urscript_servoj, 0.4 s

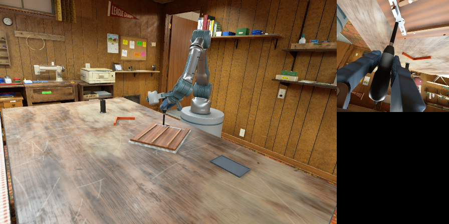R joints -27 26 115 -42 77 148, 442 28 901, -8 -77 -63, 99 -11 0, 30. Torso joints 54. Base. Camera 1184 916 1213, -64 -72 -28, -76 65 7
servoj([-0.4703, 0.4617, 2.0026, -0.7310, 1.3368, 2.5760])
rq_move(170)
set_torso([0.054])
set_base([0.000, 0.000, 0.0000])

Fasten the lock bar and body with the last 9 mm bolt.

servoj([-0.4693, 0.4668, 2.0050, -0.7322, 1.3312, 2.5822])
rq_move(194)
